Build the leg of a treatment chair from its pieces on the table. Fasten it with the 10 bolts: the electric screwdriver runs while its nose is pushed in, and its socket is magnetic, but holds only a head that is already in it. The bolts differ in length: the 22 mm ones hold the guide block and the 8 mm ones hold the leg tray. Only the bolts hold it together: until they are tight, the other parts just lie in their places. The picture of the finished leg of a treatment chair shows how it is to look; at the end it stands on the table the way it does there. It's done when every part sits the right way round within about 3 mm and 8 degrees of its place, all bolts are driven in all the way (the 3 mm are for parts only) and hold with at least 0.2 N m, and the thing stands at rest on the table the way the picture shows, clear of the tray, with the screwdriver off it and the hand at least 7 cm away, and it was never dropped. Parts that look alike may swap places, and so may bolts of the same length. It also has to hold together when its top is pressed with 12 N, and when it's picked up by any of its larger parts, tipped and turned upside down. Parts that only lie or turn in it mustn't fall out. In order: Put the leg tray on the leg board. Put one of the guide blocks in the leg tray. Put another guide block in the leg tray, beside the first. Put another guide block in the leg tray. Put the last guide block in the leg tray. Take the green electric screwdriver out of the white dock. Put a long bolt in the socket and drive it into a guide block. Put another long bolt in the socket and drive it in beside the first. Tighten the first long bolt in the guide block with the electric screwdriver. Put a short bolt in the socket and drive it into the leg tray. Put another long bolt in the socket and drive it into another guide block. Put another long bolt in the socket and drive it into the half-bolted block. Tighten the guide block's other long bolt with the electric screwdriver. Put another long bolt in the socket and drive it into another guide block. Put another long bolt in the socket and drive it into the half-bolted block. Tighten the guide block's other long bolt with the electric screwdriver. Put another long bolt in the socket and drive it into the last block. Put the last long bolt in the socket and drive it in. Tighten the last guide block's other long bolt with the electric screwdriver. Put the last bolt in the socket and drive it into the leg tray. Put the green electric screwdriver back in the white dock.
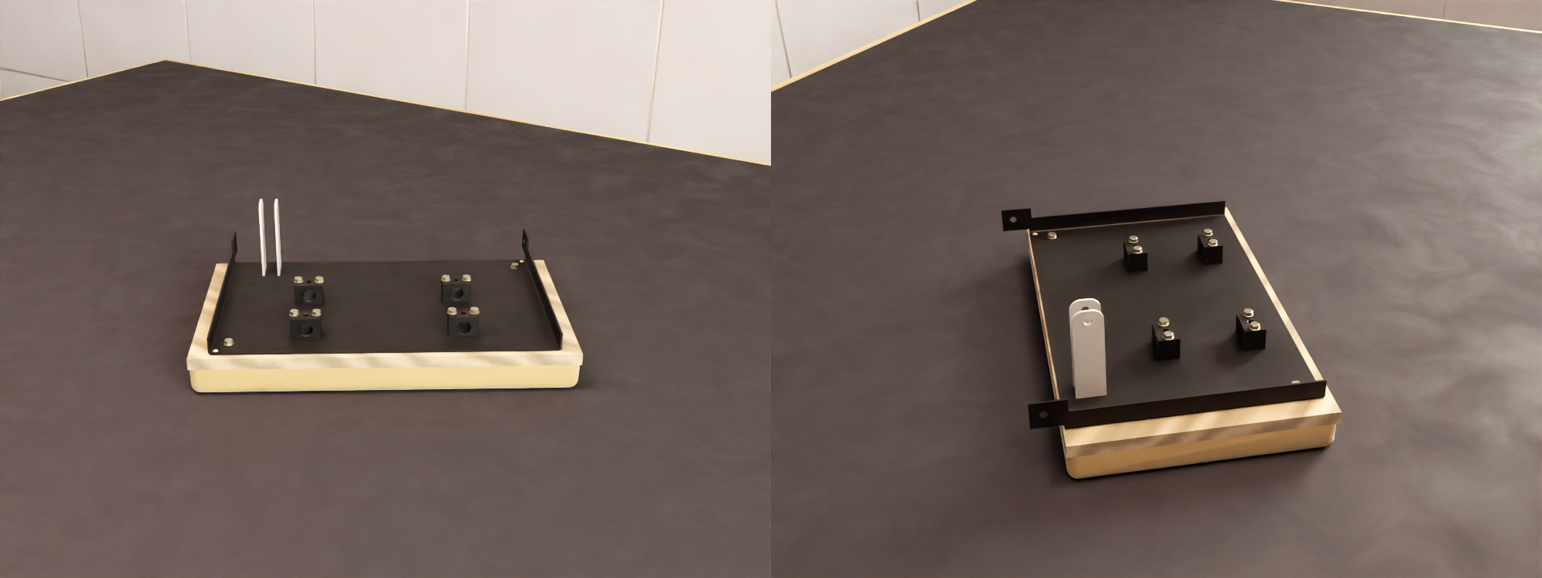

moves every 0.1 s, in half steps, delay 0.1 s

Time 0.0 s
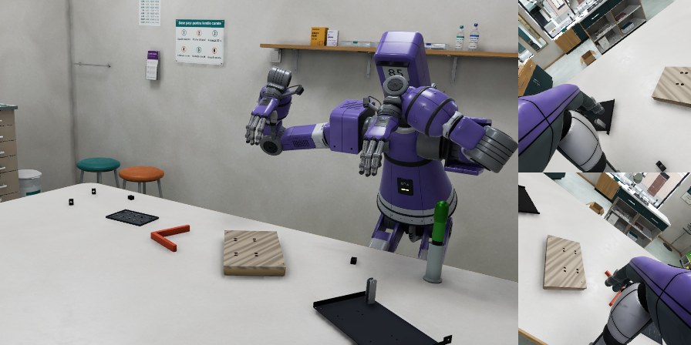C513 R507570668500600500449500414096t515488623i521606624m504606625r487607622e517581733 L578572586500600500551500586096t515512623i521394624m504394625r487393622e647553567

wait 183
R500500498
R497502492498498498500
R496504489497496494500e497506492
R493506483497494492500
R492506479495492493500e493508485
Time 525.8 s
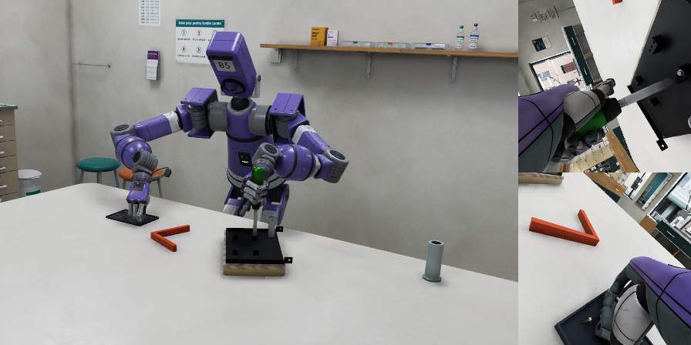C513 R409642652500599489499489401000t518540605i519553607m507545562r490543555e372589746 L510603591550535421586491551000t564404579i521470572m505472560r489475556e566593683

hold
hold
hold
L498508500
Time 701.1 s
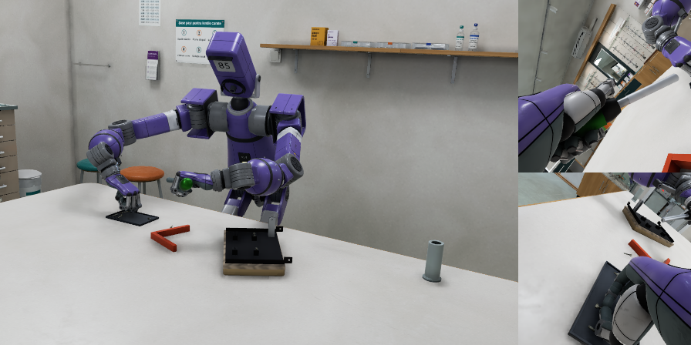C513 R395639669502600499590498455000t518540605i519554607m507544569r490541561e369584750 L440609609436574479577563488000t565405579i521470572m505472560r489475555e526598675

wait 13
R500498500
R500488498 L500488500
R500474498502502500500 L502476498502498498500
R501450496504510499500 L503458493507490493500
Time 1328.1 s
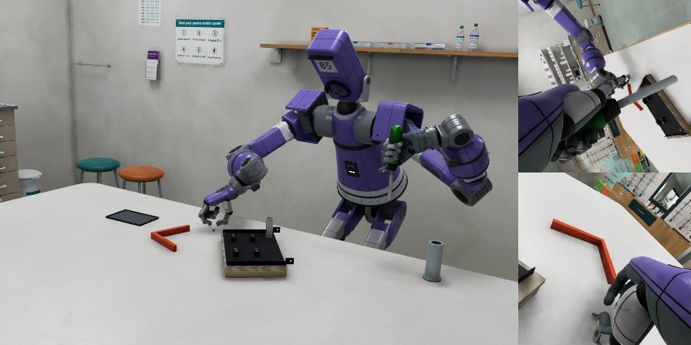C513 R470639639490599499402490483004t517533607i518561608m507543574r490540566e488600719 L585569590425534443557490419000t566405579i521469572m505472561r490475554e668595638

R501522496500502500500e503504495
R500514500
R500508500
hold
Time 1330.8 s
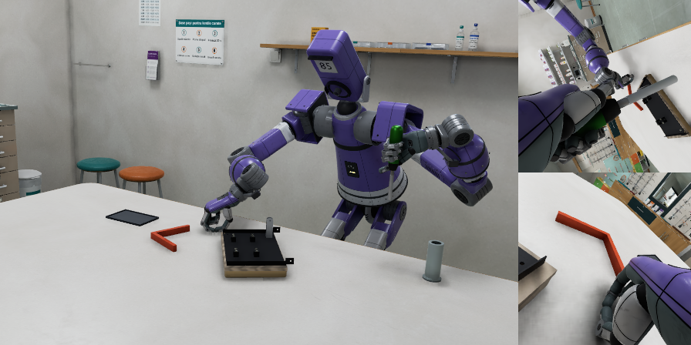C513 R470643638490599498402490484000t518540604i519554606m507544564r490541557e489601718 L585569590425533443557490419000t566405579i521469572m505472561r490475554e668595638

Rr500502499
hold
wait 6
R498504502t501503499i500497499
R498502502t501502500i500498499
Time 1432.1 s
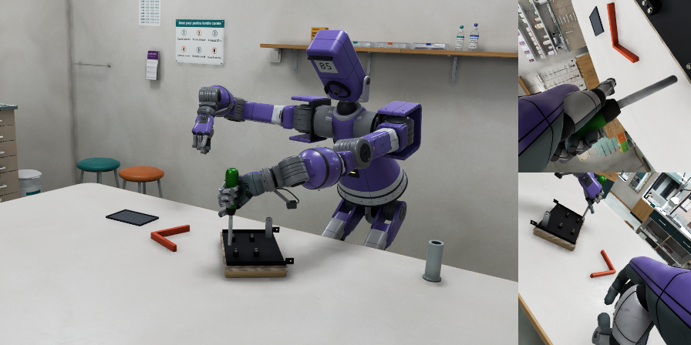C513 R456590694500600499484499401006t518532606i518562608m507543574r490540566e478560787 L477598563436534431570490430000t565405579i521469572m505472560r490475554e574574632

L493496564
L490496583
L487496589
L489498581
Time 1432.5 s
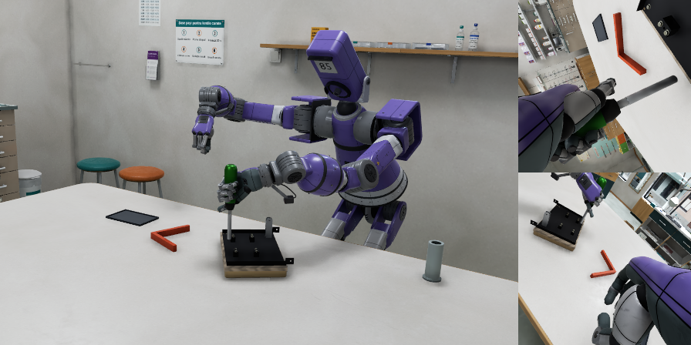C513 R456590694500600499484499401006t518532606i518562608m507543574r490540566e477561787 L476598578436534431571490430000t565405579i521469572m505472560r490475554e582595634

L492500560
L496500535
L497500519
hold
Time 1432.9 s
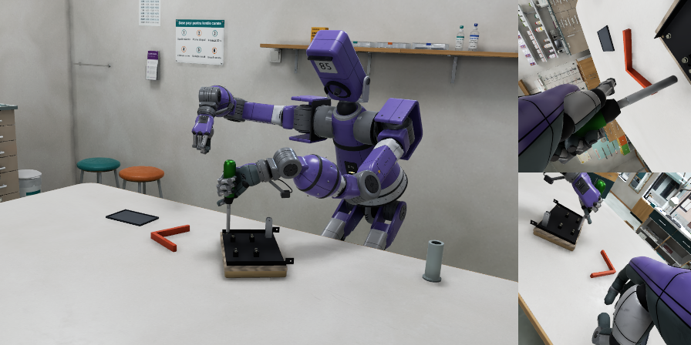C513 R456590694500600499484499401006t518532606i518562608m507543574r490540566e477561787 L474598589436534431571490430000t565405579i521469572m505472560r490475554e583600636

hold
L500500500
hold
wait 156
L502496502500506498500
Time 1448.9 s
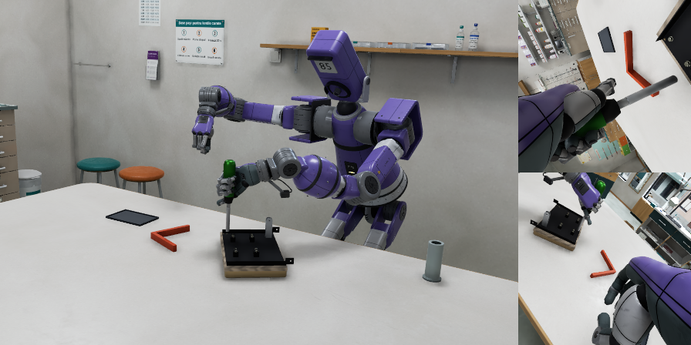C513 R456590694500600499484499401006t518532606i518562608m507543574r490540566e477561787 L474598589436534431570490430000t565405579i521469572m505472560r490475554e583600636

L503494504500516498500
L507498503500532498500
L511504504502546500500
L511506504502544500500
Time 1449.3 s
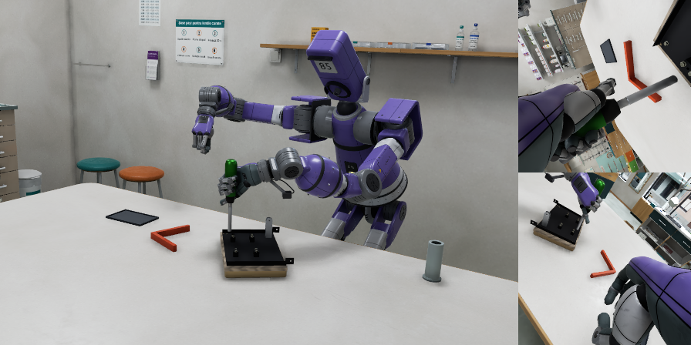C513 R456590694500600499484499401006t518532606i518562608m507543574r490540566e477561787 L475598591424534445555489417000t565405579i521469572m505472560r490475554e583596633

L507502505500532502500
L503502504500516500500
hold
hold
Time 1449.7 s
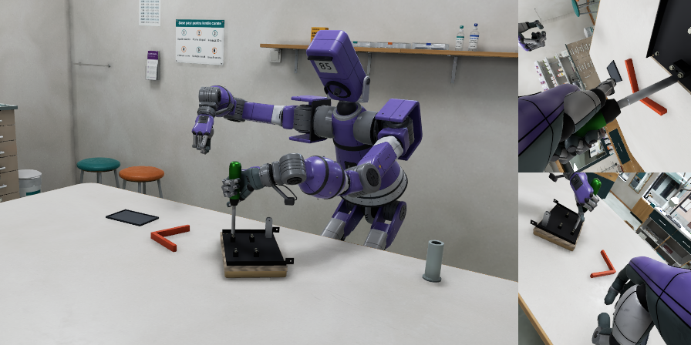C513 R456590694500600499484499401006t518532606i518562608m507543574r490540566e477561787 L476599592416533457542490410000t565405579i521469572m505472560r490475554e582593633

hold
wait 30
L500500502
L500504502
L502506502
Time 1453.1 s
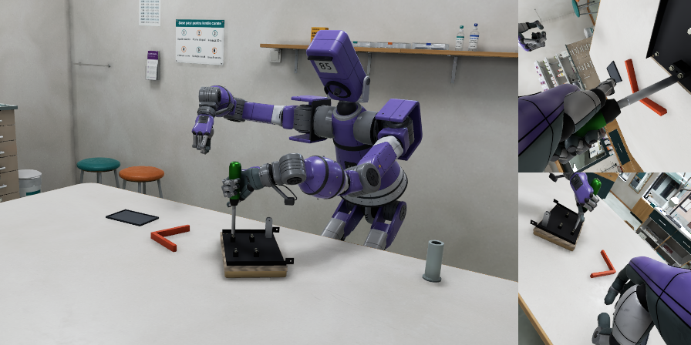C513 R456590694500600499484499401006t518532606i518562608m507543574r490540566e477561787 L476599592416534457542490410000t565405579i521469572m505472560r490475554e582593633

L502506500
L502506500
L500506500
L500504500
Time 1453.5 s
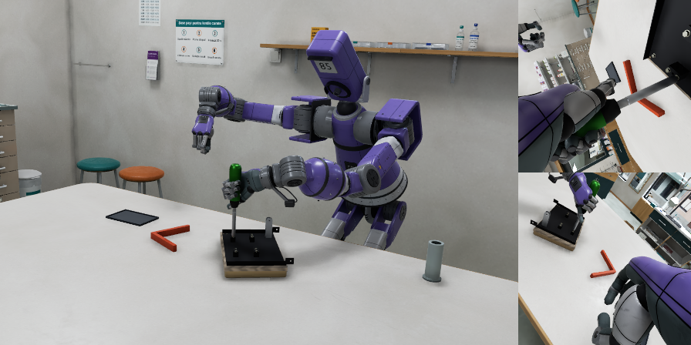C513 R456590694500600499484499401006t518532606i518562608m507543574r490540566e477561787 L476601592416534457542490410000t565405579i521469572m505472560r490475554e582594633

L500502500
hold
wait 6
L500508500
L500514500
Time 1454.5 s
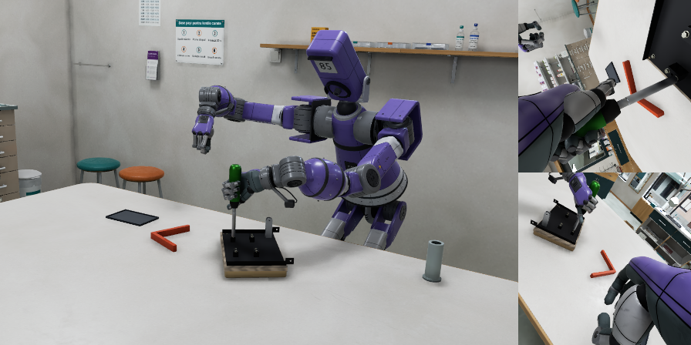C513 R456590694500600499484499401006t518532606i518562608m507543574r490540566e477561787 L476601592416534457542490410000t565405579i521469572m505472560r490475554e582593633

L500518500
L500516500
hold
L502510500
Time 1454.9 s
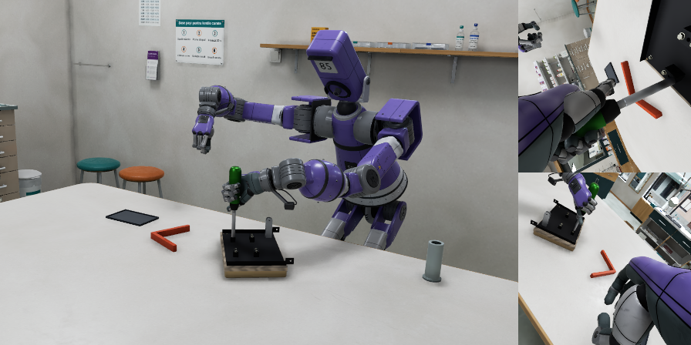C513 R456590694500600499484499401006t518532606i518562608m507543574r490540566e477561787 L476603592417534457543490410000t565404579i521470571m505472559r490475552e582594633

L502512500
hold
hold
hold
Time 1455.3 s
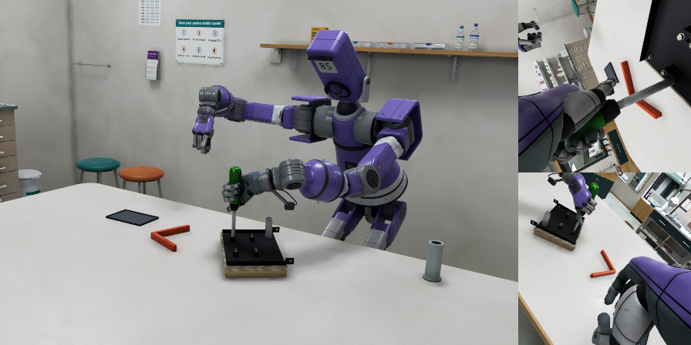C513 R456590694500600499484499401006t518532606i518562608m507543574r490540566e477561787 L476603592417534457543490410000t565405579i521469571m505472560r490475553e582594633

hold
hold
Le495508509
L502512500
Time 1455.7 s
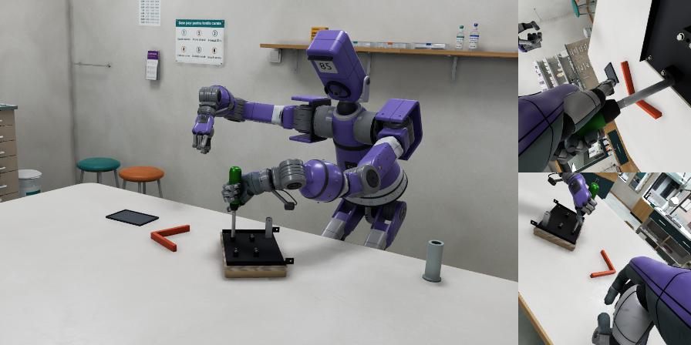C513 R456590694500600499484499401006t518532606i518562608m507543574r490540566e477561787 L476603592417534457542490410000t565404579i521469571m505472560r490475553e581594634

L500514500
hold
L502510500
L502506500
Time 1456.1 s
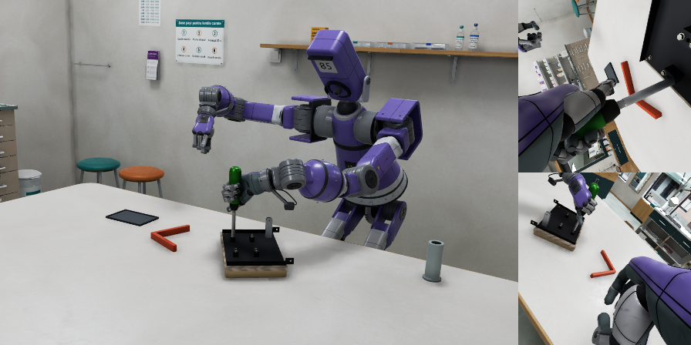C513 R456590694500600499484499401006t518532606i518562608m507543574r490540566e478560787 L476603592417534457542490410000t565405579i521469571m505472560r489475553e581594634

L502502500
L502498500
hold
hold
